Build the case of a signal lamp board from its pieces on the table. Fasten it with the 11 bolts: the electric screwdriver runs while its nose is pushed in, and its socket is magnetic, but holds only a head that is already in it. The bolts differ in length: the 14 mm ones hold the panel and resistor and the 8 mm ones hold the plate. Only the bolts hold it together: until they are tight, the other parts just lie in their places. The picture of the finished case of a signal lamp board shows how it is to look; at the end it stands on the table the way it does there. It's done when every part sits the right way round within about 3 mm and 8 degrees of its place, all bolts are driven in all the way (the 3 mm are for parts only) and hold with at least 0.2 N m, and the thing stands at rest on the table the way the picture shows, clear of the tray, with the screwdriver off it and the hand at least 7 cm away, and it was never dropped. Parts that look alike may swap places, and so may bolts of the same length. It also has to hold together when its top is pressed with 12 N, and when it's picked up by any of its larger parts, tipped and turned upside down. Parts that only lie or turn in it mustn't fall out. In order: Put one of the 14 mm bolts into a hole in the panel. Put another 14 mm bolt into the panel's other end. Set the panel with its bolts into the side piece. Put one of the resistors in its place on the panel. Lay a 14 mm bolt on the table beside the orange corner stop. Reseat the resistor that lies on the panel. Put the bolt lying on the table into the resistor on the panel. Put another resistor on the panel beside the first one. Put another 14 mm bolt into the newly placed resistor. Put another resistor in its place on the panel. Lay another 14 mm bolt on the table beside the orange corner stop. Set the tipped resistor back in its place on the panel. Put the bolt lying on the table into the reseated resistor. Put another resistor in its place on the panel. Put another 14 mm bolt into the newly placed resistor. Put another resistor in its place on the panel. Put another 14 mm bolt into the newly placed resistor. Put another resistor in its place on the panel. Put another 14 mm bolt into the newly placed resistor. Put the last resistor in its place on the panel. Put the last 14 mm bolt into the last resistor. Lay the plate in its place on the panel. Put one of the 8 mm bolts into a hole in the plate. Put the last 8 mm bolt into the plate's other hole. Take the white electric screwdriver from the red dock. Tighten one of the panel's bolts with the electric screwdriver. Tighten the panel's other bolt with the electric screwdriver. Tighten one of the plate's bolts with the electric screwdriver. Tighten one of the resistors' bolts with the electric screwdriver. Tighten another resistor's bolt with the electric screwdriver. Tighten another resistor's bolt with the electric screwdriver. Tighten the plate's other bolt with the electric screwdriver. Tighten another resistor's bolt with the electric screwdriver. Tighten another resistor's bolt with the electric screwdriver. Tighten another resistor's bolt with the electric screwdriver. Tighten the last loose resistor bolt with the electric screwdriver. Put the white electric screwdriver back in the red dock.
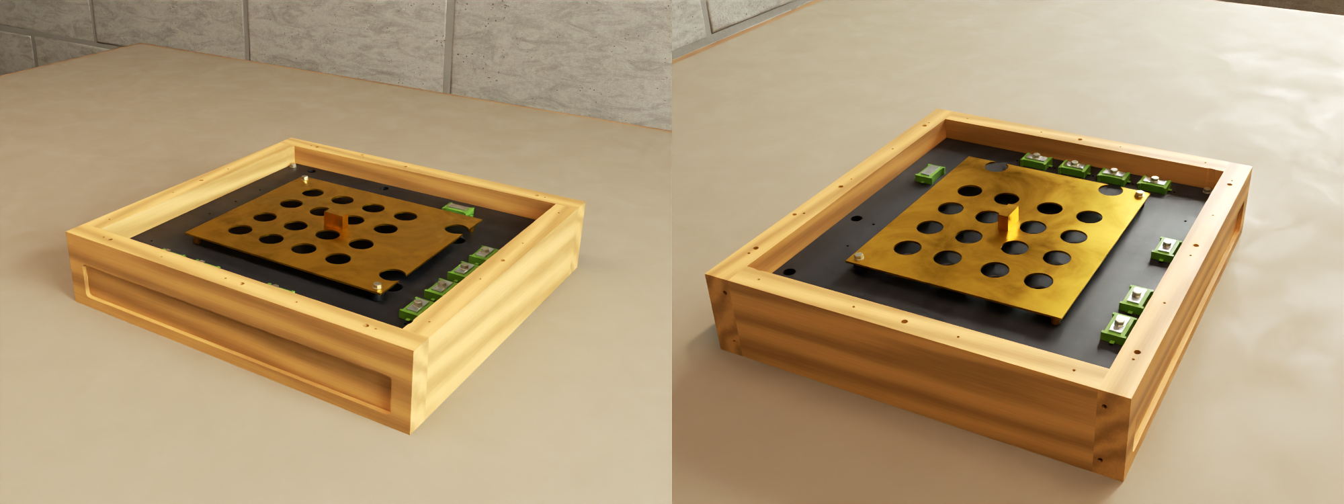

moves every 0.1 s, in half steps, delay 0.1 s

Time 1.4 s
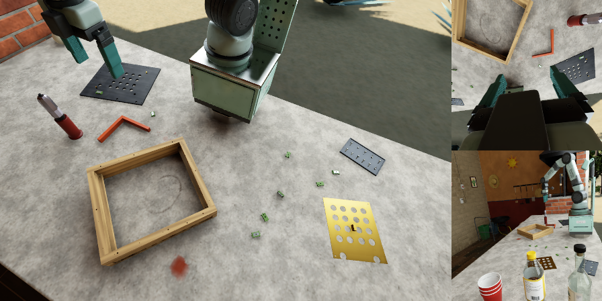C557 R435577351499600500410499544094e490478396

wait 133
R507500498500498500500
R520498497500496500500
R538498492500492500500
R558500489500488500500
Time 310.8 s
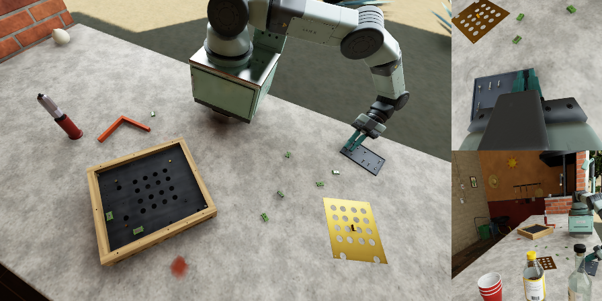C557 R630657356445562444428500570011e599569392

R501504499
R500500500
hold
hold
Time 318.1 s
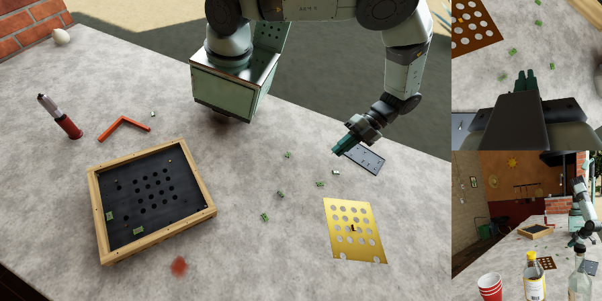C557 R601640339442573465420455540006e584537367

R409488456540476508500
R410490458540476505500
R406490456540474505500
R405490458537472502500e410468446
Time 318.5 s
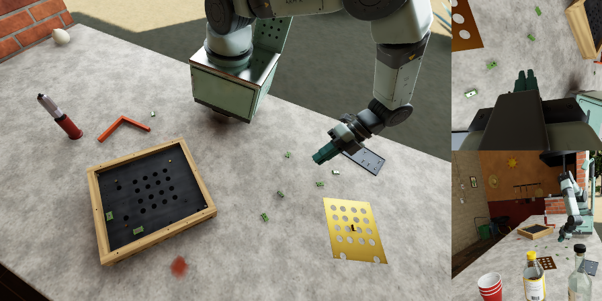C557 R580638329443579477418443508006e568527353

R406492459537472499500
R406494459535472498500
R402494458534470497500
R402496461532470495500
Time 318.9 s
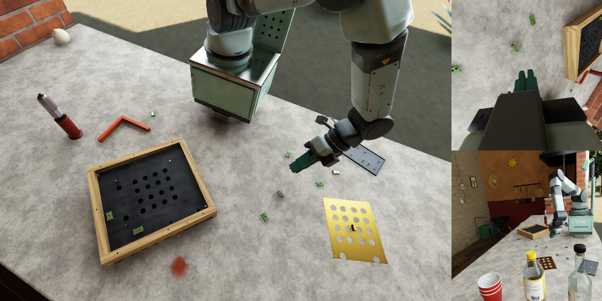C557 R559636320448584487420446474006e548520343

R406498462531470494500
R402498464530468492500
R403498465528466491500
R403498468525466491500
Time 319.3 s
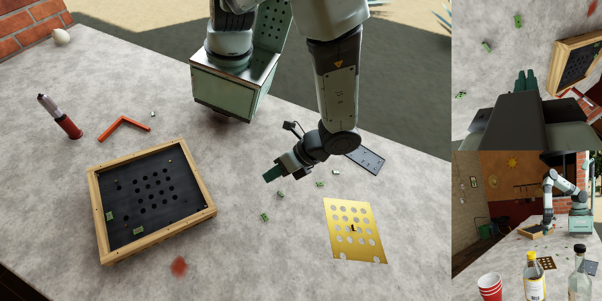C557 R538636312455589496427460445006e527516338

R402498466524466490500e398492496
R402498469520466488500
R399500472520464488500
R401500473518464490500
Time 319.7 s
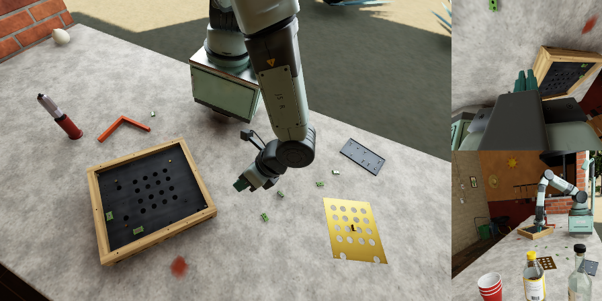C557 R516635305463593500442477422006e506515337

R402500472517464488500
R401502473514462488500
R395502474513462487500e404514521
R398504476511462488500
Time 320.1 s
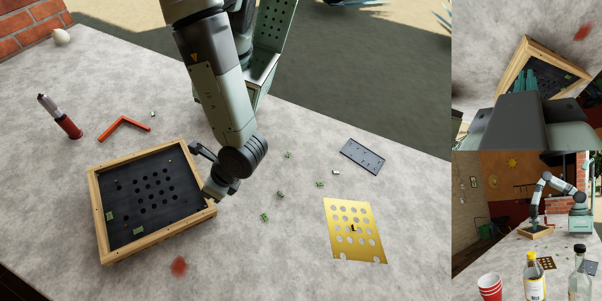C557 R494636299470596502465491407006e486515340

R398504476508462489500
R399504478505462489500
R399506481505460489500
R396508481504460490500
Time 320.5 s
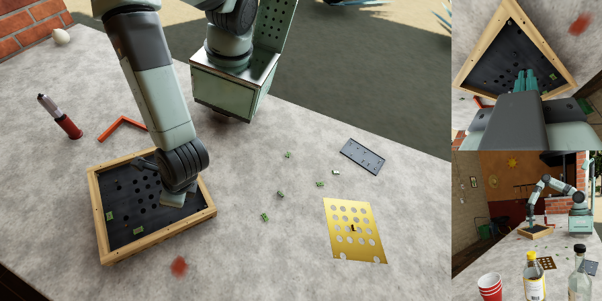C557 R471636294479598501493499400006e467520346

R398508482503460491500
R398510485501460493500e429542537
R399512486500460494500
R411514489499464496500
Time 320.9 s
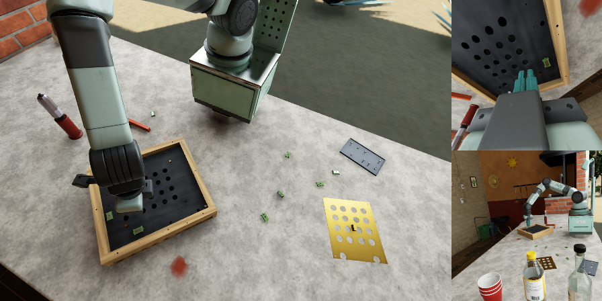C557 R448638291485599498523501403006e451528354

R423516490499468496500
R446516492499478499500
R466516498497486500500
R484510499
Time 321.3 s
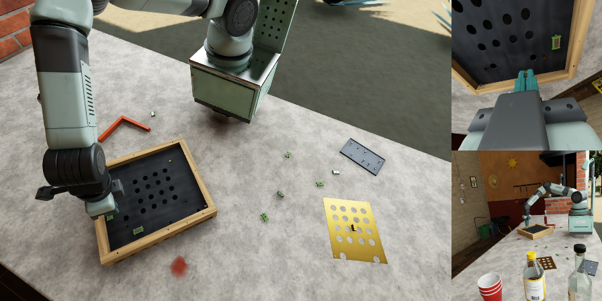C557 R434642289488599494542500409006e442537359

R493504499500498500500
hold
hold
R500500500
hold
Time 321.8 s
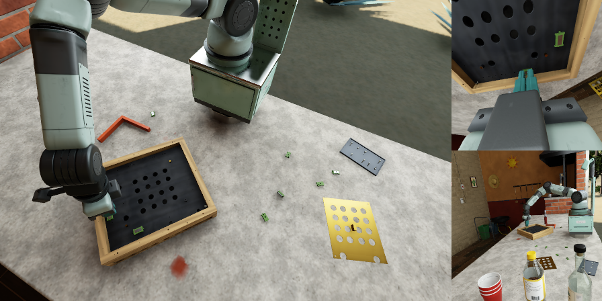C557 R432643289488599494544499410006e441538359

hold
hold
hold
hold
R500500500500498500500
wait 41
R500496500
R499484501501500499500
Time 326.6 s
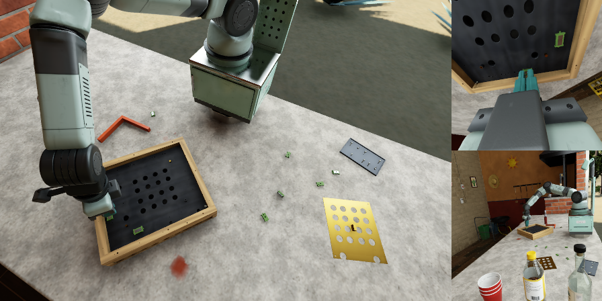C557 R432643289488599494545499411006e440538359

R502470513504500496500
R505462538513500490500
R505464566521500481500
R509474592528498471500e467500549
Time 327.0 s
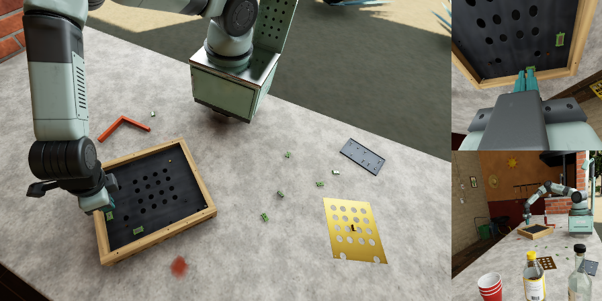C557 R432637293492600498545502411006e440535362

R509484609532498464500
R510494616530498460500
R512502617528498457500
R512510612526498456500
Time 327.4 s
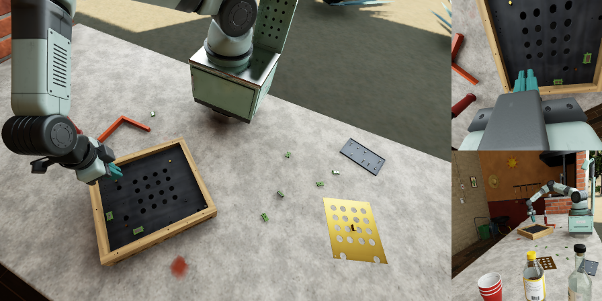C557 R434633315516597519547509412006e432535374

R513518610523500456500
R513526607520500456500e463558556
R512534600518500456500
R510546590513502460500
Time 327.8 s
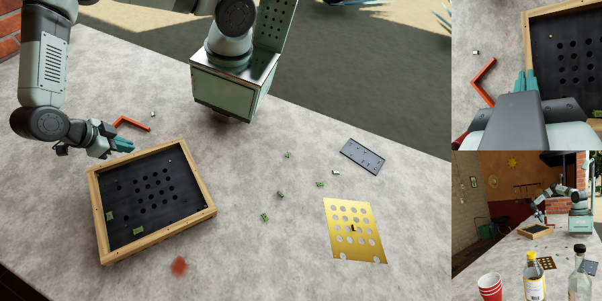C557 R437637339546582534551508414006e425545386

R508558578509502464500
R508564555505502474500
R505562535504502484500
R500544517
